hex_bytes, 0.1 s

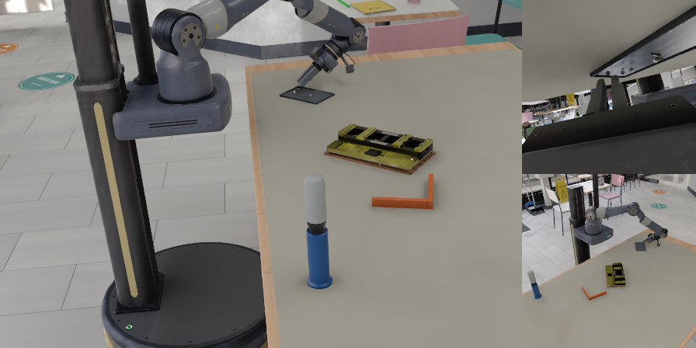R 74 733 2135, -76 62 -20, 25 0 -97, 11. Base. Camera 763, -4 44 90, 100 8 0

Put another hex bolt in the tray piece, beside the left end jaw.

7FC81381D7F27FD7F5E61800800800
